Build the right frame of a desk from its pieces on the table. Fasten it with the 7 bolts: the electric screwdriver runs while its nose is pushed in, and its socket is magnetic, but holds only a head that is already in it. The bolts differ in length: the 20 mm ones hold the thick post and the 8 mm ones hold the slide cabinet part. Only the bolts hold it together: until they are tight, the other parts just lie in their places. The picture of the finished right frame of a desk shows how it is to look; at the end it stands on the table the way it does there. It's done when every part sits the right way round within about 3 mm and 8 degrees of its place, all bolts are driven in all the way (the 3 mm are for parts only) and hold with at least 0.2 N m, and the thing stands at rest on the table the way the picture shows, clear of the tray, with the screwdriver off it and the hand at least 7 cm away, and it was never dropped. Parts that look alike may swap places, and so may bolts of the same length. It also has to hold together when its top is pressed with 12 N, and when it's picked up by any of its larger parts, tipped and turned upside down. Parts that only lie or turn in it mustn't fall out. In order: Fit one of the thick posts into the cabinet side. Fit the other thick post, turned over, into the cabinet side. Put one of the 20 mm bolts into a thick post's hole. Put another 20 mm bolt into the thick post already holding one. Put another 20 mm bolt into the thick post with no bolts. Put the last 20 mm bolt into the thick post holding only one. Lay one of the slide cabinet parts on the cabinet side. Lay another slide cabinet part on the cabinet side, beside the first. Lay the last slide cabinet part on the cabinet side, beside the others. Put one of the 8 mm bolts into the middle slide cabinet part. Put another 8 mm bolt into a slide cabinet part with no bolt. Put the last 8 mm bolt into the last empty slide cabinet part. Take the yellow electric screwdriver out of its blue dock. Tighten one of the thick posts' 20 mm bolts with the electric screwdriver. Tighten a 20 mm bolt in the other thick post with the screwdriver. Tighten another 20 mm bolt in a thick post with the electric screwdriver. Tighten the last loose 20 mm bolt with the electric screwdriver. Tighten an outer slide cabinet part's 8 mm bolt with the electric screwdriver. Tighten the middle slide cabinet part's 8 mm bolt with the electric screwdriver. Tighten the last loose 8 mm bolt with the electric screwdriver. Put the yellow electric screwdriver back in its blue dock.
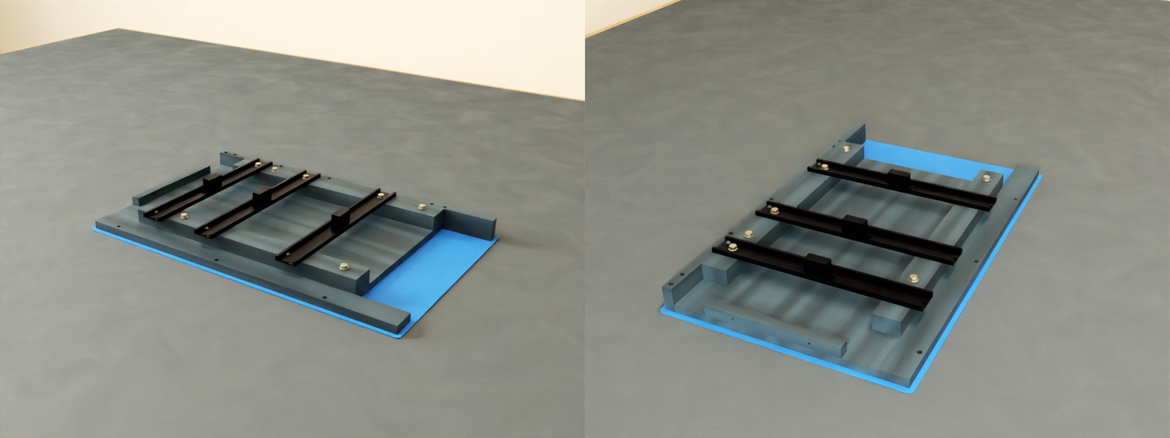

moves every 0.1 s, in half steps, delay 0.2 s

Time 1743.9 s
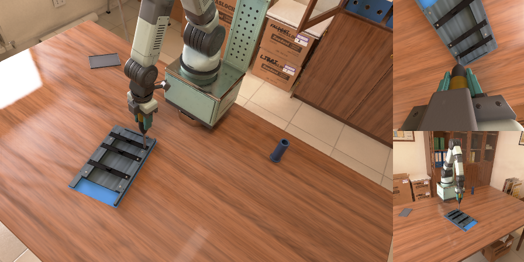C551 R476692407500600499426501567036e498560435

R505500498
R501502498
hold
R500500500
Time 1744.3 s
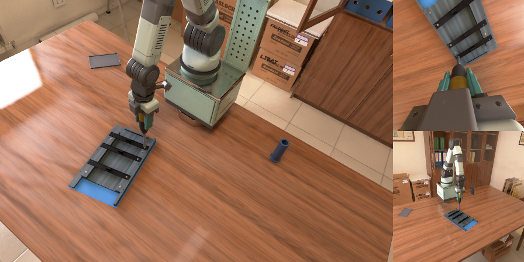C551 R477692406499600500426500567036e499560434

R501500503
hold
hold
hold
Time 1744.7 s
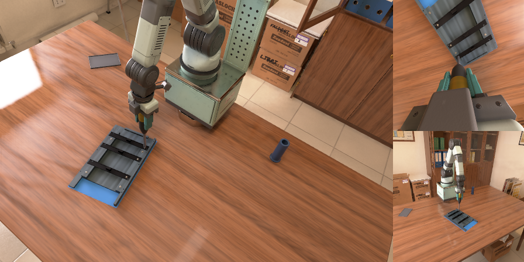C551 R477692406499600499426500567036e498560435

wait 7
R502500501
R504500502
R506500502
hold
hold
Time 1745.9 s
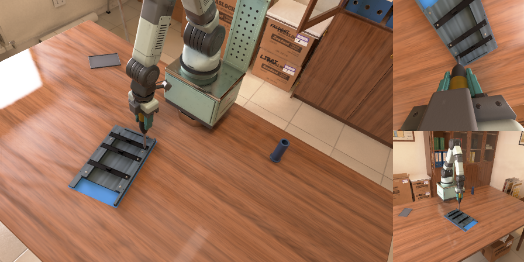C551 R477692407499600499426500567036e499560435

hold
R500500504
R498502504
R497502501
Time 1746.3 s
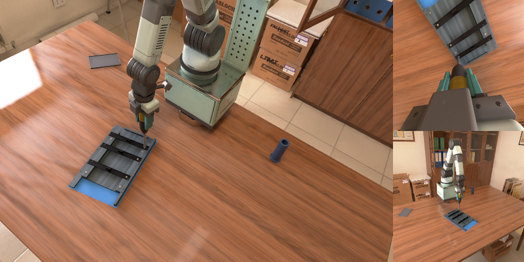C551 R477692407499600499426500567036e499560435

R496500498
R500500496
R501500494
R503500497
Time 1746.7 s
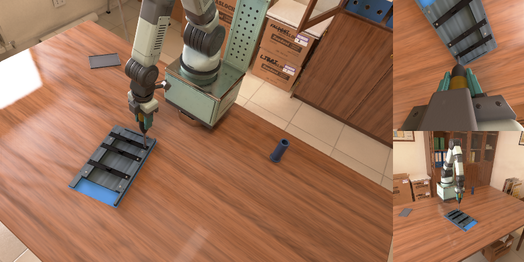C551 R476692407500600501426500567036e498560434

hold
hold
R500500500
hold
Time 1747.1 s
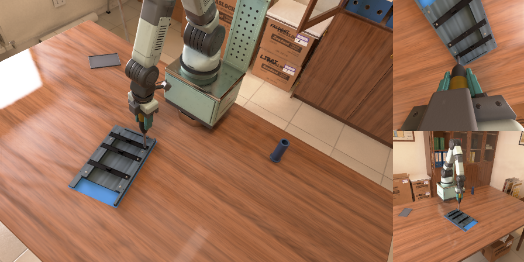C551 R477692407499600501426499567036e499560434

hold
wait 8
R503500499
R503500497
hold
